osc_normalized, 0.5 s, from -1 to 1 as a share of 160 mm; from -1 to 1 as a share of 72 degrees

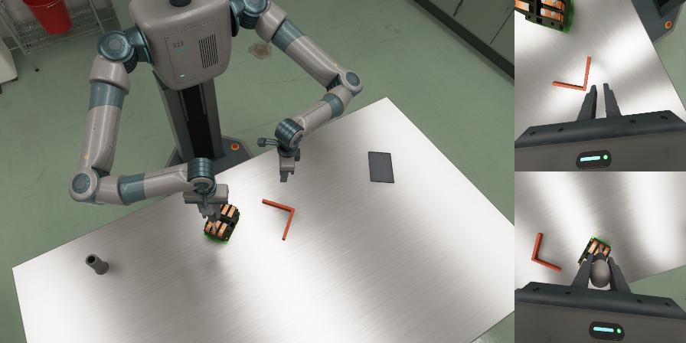R 575 -184 195, 0 0 -100, -50 -87 0, 34. L 545 117 152, 0 0 -100, -88 48 0, 17. Base. Camera 1089 -296 1293, -46 25 -85, 48 88 0

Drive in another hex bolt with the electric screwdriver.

[0.022, 0.014, 0.176, 0.000, 0.000, 0.000, 0.62, 0.002, 0.000, -0.002, 0.000, 0.000, 0.000, 0.74, 0.000, 0.000, 0.000]
